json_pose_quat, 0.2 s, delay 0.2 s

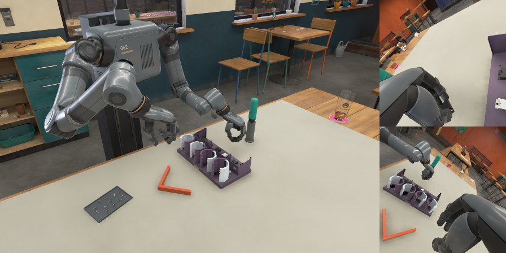R 540 -261 294, 0 0 -100, 34 94 1, 23, tips 17 27 123, 25 66 125, 6 66 125, -13 40 67. L 526 204 61, 0 0 -100, -82 -57 0, 15, tips 18 -32 122, 25 -63 124, 6 -63 124, -14 -43 56. Base. Camera 1042 -695 731, -57 64 -51, 75 66 -1
{"right": {"position": [0.540, -0.261, 0.294], "rotation": [0.002, 0.175, 0.985, 0.003], "gripper": 0.023, "thumb": [0.017, 0.027, 0.123], "index": [0.025, 0.066, 0.125], "middle": [0.006, 0.066, 0.125], "ring": [-0.013, 0.040, 0.067]}, "left": {"position": [0.526, 0.204, 0.061], "rotation": [0.001, 0.887, -0.462, 0.000], "gripper": 0.015, "thumb": [0.018, -0.032, 0.122], "index": [0.025, -0.063, 0.124], "middle": [0.006, -0.063, 0.124], "ring": [-0.014, -0.043, 0.056]}, "base": [0.000, 0.000, 0.000]}

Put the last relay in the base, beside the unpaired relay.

{"right": {"position": [0.540, -0.261, 0.293], "index": [0.025, 0.067, 0.125], "ring": [-0.013, 0.041, 0.067]}, "left": {"position": [0.597, 0.160, 0.074], "rotation": [0.000, 0.936, -0.353, 0.000], "gripper": 0.001, "thumb": [0.019, -0.040, 0.120], "index": [0.025, -0.060, 0.123], "middle": [0.006, -0.060, 0.123], "ring": [-0.013, -0.042, 0.057]}}
